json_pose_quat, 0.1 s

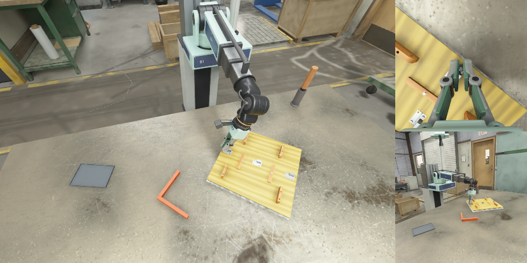R 642 -112 45, 2 -37 -93, -100 3 -3, 7. Base. Camera 1029 -334 670, -61 16 -77, 26 96 -1
{"arm": {"position": [0.642, -0.112, 0.045], "rotation": [0.124, 0.681, -0.708, 0.141], "gripper": 0.007}, "base": [0.000, 0.000, 0.000]}

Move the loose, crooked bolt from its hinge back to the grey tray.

{"arm": {"position": [0.641, -0.109, 0.048], "rotation": [0.163, 0.672, -0.698, 0.186]}}
